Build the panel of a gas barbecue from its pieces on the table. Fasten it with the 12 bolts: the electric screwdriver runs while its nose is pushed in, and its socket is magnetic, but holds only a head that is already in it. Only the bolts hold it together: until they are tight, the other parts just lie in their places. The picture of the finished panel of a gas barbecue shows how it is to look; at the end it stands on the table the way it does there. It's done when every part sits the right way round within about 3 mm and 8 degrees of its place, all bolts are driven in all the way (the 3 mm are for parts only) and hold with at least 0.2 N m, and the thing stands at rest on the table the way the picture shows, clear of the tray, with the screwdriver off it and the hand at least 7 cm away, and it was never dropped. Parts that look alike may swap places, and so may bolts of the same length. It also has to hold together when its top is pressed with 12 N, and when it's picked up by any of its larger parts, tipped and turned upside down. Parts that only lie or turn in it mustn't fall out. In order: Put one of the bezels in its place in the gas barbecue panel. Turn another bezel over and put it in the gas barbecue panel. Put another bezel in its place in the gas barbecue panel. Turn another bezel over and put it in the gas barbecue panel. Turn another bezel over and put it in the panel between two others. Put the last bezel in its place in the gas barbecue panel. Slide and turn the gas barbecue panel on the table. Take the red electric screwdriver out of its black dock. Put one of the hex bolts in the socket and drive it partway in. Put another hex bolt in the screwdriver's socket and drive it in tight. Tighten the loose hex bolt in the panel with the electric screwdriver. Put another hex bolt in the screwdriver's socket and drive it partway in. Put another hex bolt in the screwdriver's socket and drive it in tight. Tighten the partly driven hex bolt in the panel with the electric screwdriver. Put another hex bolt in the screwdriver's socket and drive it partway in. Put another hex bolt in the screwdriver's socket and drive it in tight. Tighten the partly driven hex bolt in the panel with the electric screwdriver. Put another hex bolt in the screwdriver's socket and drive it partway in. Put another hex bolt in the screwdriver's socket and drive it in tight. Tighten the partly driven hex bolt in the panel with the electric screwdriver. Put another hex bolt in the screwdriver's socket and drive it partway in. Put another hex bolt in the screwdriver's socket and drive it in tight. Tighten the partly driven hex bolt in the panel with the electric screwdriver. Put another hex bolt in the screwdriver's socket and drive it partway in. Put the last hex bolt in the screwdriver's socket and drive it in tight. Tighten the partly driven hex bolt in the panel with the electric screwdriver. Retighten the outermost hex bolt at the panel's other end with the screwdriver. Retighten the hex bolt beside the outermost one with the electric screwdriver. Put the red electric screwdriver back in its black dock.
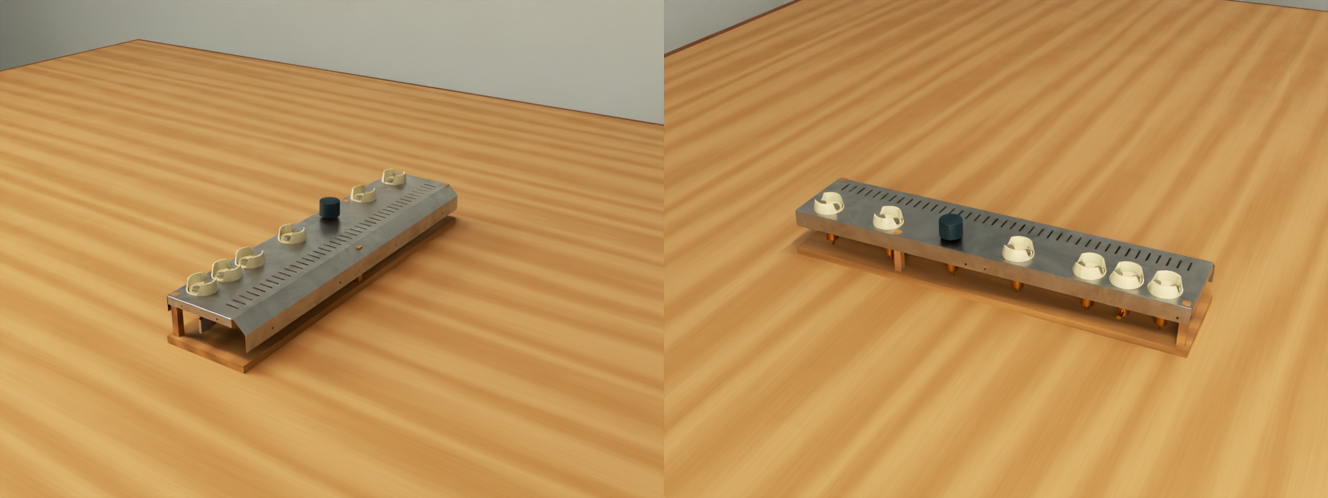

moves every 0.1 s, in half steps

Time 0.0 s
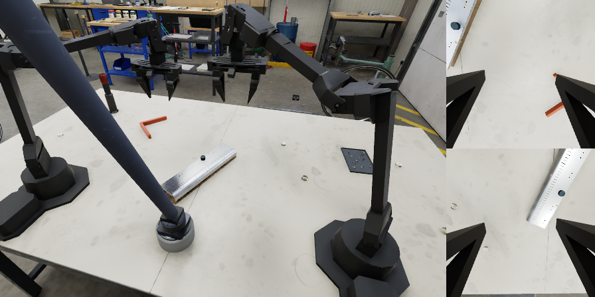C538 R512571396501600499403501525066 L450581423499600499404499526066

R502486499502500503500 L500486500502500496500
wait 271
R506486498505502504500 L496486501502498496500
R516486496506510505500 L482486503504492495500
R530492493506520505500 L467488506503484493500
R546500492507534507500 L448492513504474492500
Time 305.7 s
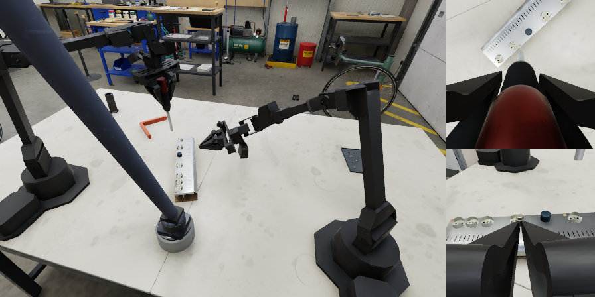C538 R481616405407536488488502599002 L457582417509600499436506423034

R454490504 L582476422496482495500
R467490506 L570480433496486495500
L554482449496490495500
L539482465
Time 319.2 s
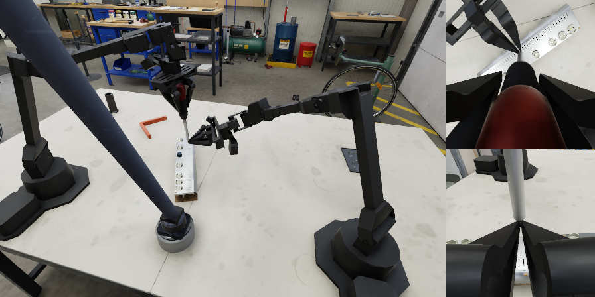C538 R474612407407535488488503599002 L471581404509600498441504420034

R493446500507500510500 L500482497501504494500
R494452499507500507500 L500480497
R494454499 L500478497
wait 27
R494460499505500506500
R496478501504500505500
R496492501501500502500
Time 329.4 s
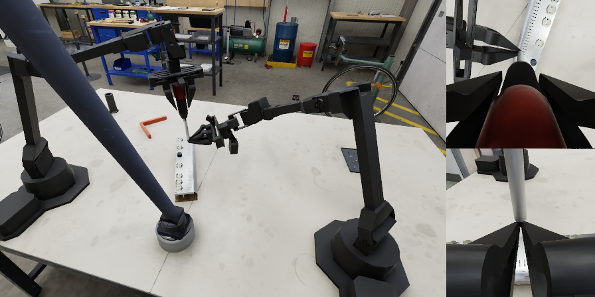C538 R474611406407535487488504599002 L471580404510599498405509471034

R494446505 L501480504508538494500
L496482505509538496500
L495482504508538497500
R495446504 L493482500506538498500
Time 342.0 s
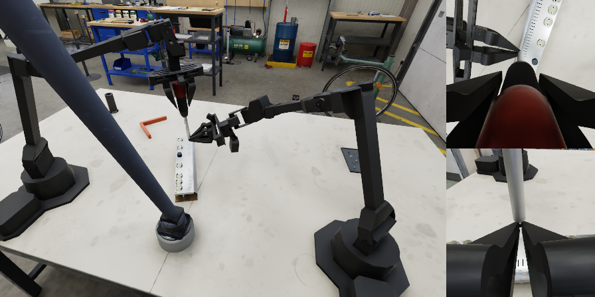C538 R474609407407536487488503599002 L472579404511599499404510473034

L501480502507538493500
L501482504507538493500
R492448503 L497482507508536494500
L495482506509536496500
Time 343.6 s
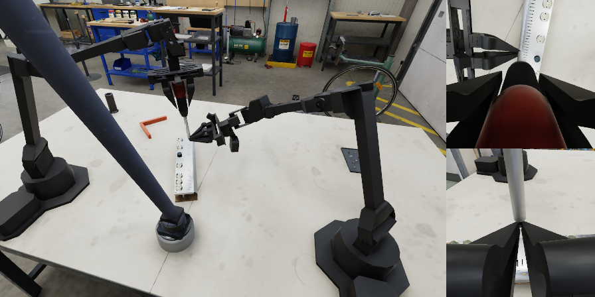C538 R475609407407536488488503599001 L472579404511599499402511482034

L499486498495454496500
L499486498495454496500
L499486498495452496500
L499488498493452497500
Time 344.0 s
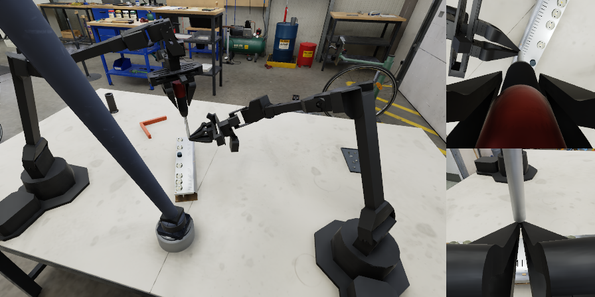C538 R475609407407535488488503599001 L472579404511599499411509456034

L499488498493452497500
L499488498493454497500
L499488498493454497500
L498488497496464498500
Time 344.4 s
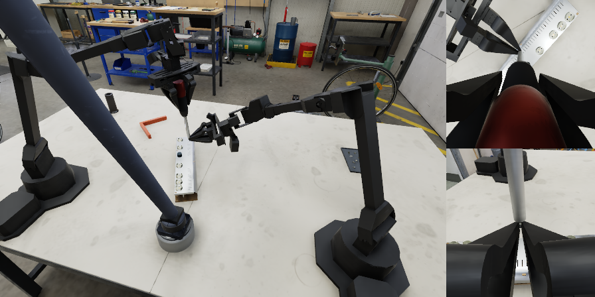C538 R474609407407535488488503599002 L472579405511599498424507436034

R491442501 L498488497498484497500
L498488497500502497500
hold
R491444501 L498486497
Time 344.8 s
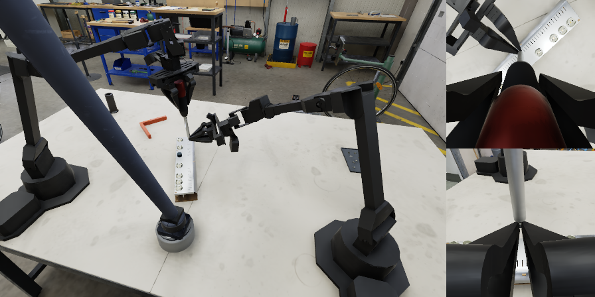C538 R474609407407535488488503599002 L472579405511599498430507429034

R493452500506500508500 L498482497501504494500
R494454502
R494456502 L498480497
hold
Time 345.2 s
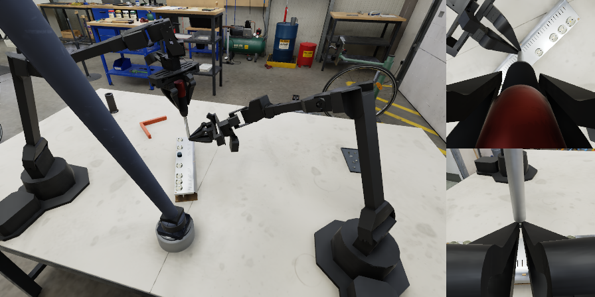C538 R474609407407535488488503599002 L472579405511599498429507430034

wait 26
R494466502505500506500
R496484501502500503500
R498492501501500502500
R501498504501502502500
R501500504
R504504505
R505502504
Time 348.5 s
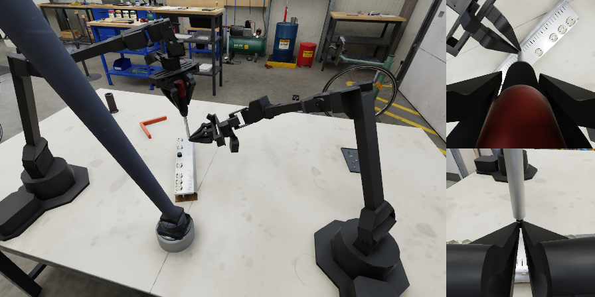C538 R475610407407536488488503599002 L472579405511599498429507430034

R506502501
R506490501502502503500
R504474499504502505500
R504464502505502506500
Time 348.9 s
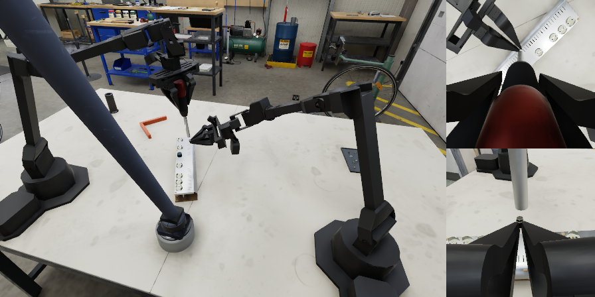C538 R475612407407536488488503599002 L472579405511599498429507430034

hold
hold
hold
hold
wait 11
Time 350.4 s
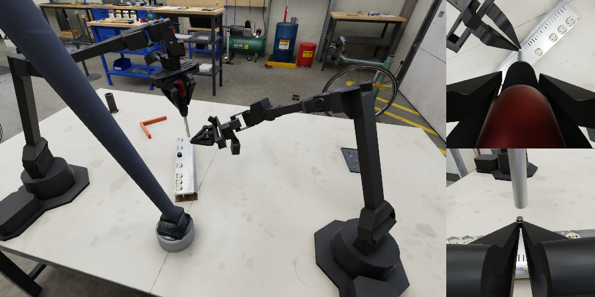C538 R476612407407535488489503599002 L471579405511599498429507430034

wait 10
R501462502506500505500
hold
R504462502
R510464503
R523466505510500503500
R543468506514500502500
R567470508520498498500
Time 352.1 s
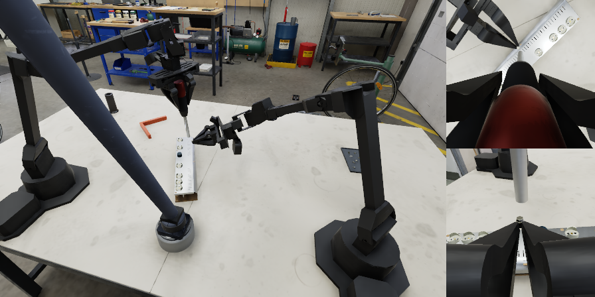C538 R478612407407536488488502599002 L471579405511599498429507430034

R590474509526498496500
R607478509533496491500
R622484508541494485500
R631488507546492482500
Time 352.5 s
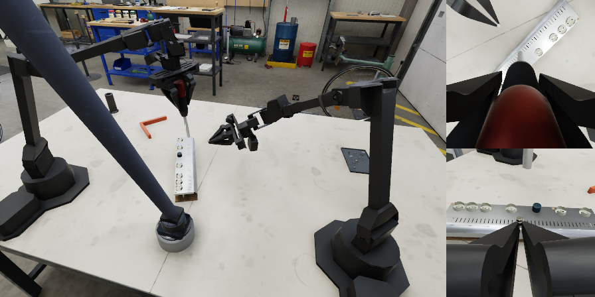C538 R493613408410543492486489598002 L471579405511599498429507430034

R632494506548490478500
R635498506549490475500
R638504507547488473500
R638504507546486472500
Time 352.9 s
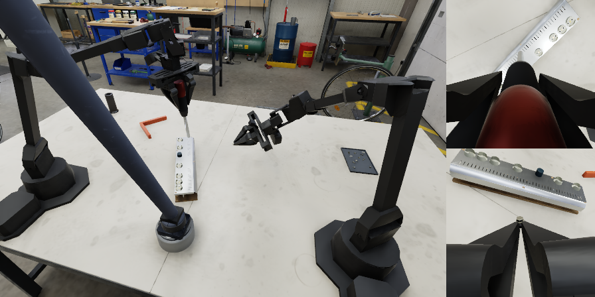C538 R515616409418557499476468592002 L471579405511599498429506430034

R640506506545486470500
R637504502542484470500
R639506501538482468500
R639506501537482466500 L499480498
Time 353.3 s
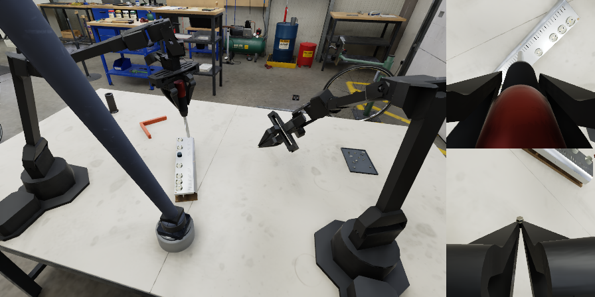C538 R537620409428570505462455580002 L471579405511599498429506430034

R640506500534480465500
R640504500532480465500
R642502502529478465500
R641502504528478463500
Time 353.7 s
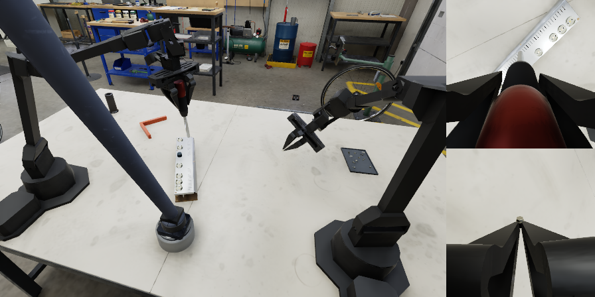C538 R559623409442581510444452567002 L471579405511599498429506430034

R641500507528476463500
R640502510525476462500
R639508508518474463500
R641512512515474462500
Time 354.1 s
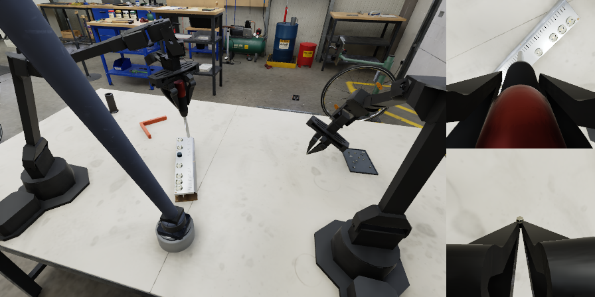C538 R581626409458590512426458553002 L471579405511599498429506430034

R643516510510474463500
R645518509508474463500
R647514510508474463500
R646512508506474464500
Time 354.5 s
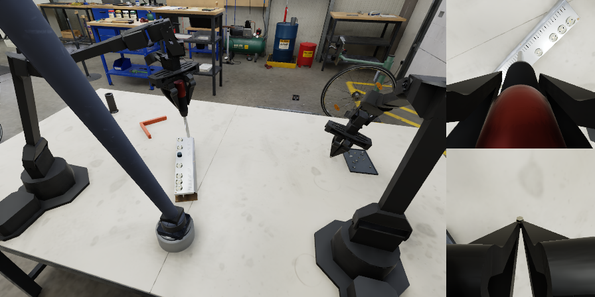C538 R602630409474596510412473540002 L471579405511599498429506430034

R645510509502474464500
R636512508501476467500
R619516508499478471500
R599520508500482476500
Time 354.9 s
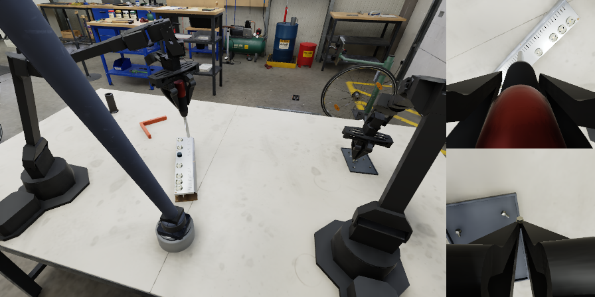C538 R621633408488599507405487528002 L471579404511599498429506430034

R576524510500486480500
R554526510
R534526513503494490500
R521522509
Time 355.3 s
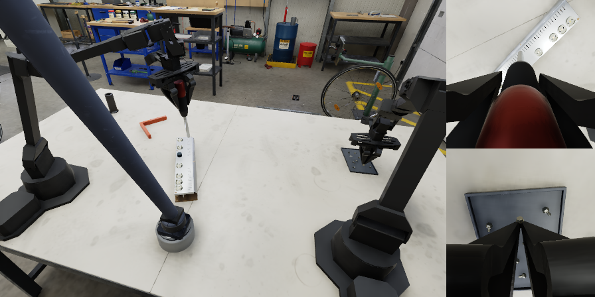C538 R632639408497600504402496521002 L471579404511599498429506430034

R511520505500500497500
R503516500
R500512497
hold
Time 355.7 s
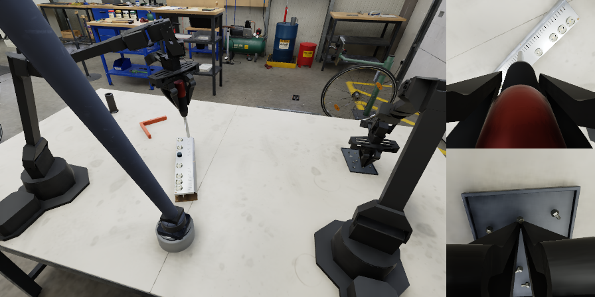C538 R633642408498600504402497521002 L471579404511599498429506430034

hold
hold
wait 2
R501498502502500499514
R501498502502500499508
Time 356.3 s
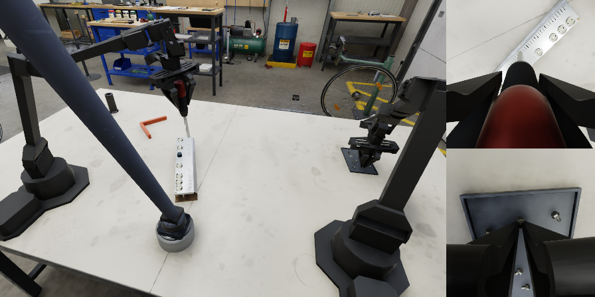C538 R633643408498600504402497521003 L471579404511599498429506430034

hold
R503498500
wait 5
R501496502
R505478506503500498500
R507454513508500497500
R508440514
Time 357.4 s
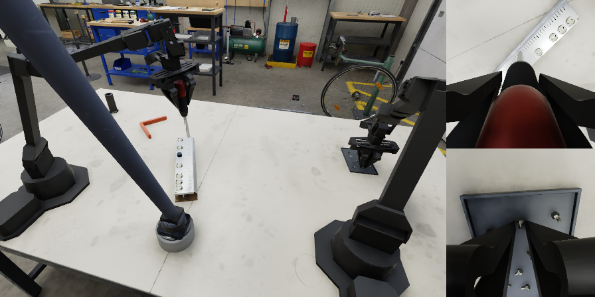C538 R633643408498600504402497521009 L471579404511599498429506430034

R509430516
R509438516
hold
hold
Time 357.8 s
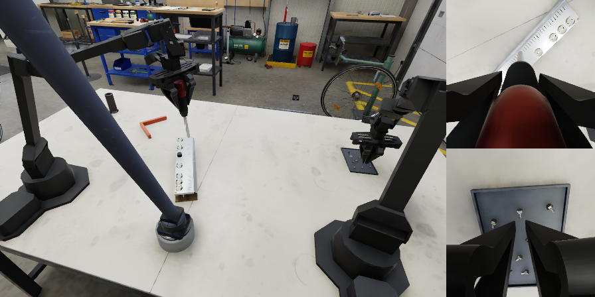C538 R633637408498600504402497520009 L471579404511599498429506430034

hold
hold
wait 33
R505470511
R505466511
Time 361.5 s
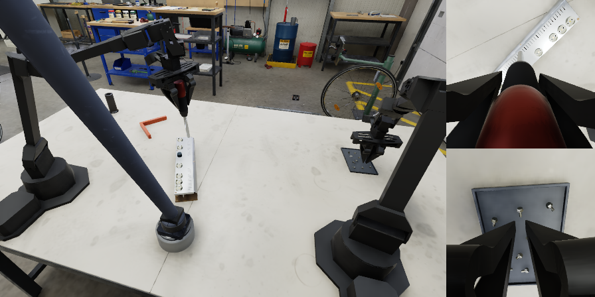C538 R633637408498600504402497520009 L471579404511599498429506430034

R505460511
R507456513
R505456514509496496500
R505464514508492494500
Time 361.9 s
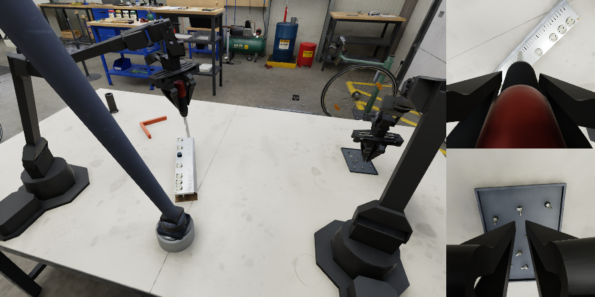C538 R633635408498600504402497520009 L471579404511599498429506430034

R503484508505490496500
R501504504502490499500
R500516503502490499500
R498524504500492500500
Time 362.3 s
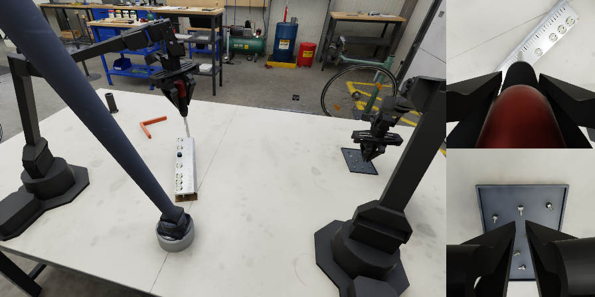C538 R633636408498600504401497514009 L471579404511599498429506430034

R497524502500494500500
R496518505
hold
R498504504
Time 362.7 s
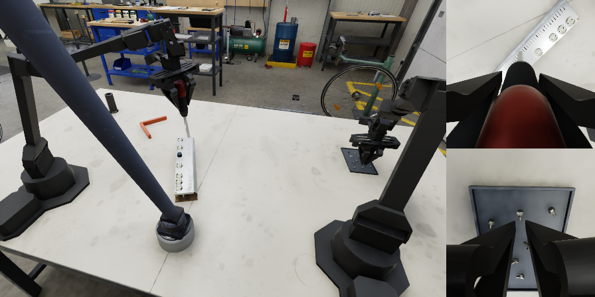C538 R633639408498600503401497513009 L471579404511599498429506430034

hold
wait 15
R500500503502502499500
R500506503502506499500
R501512502502512499500
